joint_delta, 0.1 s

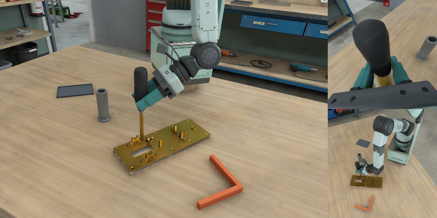R joints -73 50 7 116 -94 61 -18, 269 381 161, 84 0 -54, 1 -100 2, 41. Camera 400 960 506, -28 -80 -53, -95 31 4

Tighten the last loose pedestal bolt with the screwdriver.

R500501500500499501502460
